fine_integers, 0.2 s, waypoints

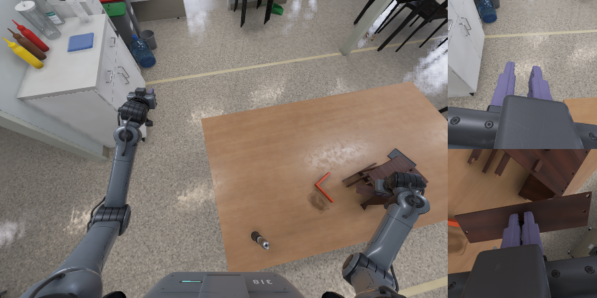R 293 -742 225, -7 -44 -90, -29 -85 44, 7. L 709 342 427, 89 15 -44, 7 -98 -19, 22. Base. Head 0 68. Camera 217 0 955, 38 0 -93, 0 -100 0
29342,-74247,22480,26507,-4204,43,682,70918,34212,42712,-25117,577,-15389,2182,0,0,0,11,11862

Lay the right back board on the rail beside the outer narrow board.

29399,-75293,23152,26690,-6235,177,0,70901,34197,42717,-25122,580,-15388,2182,0,-10,-1,9,11862
